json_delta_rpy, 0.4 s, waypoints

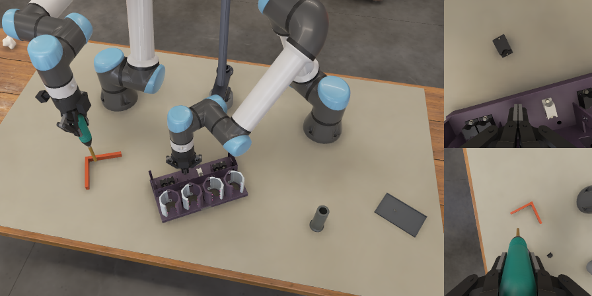R 469 -326 1096, 0 2 -100, -100 8 1, 36. L 378 -55 807, 1 -1 -100, -25 97 -1, 0. Camera 1122 219 2011, -58 -11 -81, -19 98 0

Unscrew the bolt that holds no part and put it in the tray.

{"right": {"position": {"x": 0.0, "y": 0.0, "z": 1.1}, "grip": 0.31}, "left": {"position": {"x": -0.5, "y": 0.9, "z": -4.1}, "rotation": {"roll": 0.0, "pitch": 0.1, "yaw": 47.3}}}
